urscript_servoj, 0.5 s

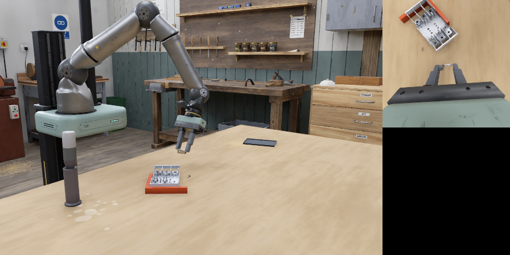R joints -31 50 2 103 -37 50 -32, 479 170 76, 3 -50 -87, -100 -9 1, 33. Torso joints 563. Base. Camera 1292 -775 430, -62 76 -22, 77 63 0
servoj([-0.5442, 0.8658, 0.0434, 1.7930, -0.6531, 0.8720, -0.5584])
rq_move(178)
set_torso([0.563])
set_base([0.000, 0.000, 0.0000])

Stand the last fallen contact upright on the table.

servoj([0.0027, 0.8378, 0.4573, 1.9654, -0.4332, 0.4842, -1.4625])
rq_move(184)
set_torso([0.564])
set_base([0.000, 0.000, -0.0001])
